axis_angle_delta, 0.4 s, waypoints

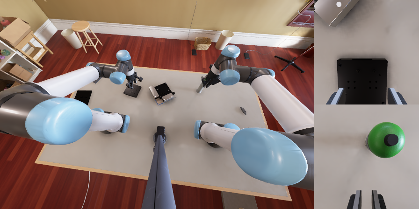R 400 -301 200, 0 0 -100, 0 -100 0, 14. L 384 262 132, 0 0 -100, -97 22 0, 57. Camera -100 7 842, 42 5 -91, 12 -99 0

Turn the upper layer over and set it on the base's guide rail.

right position: 0.0 0.0 0.0
left position: 0.0 -0.1 -9.5; rotation: 0.85 -0.52 -0.01 0.7
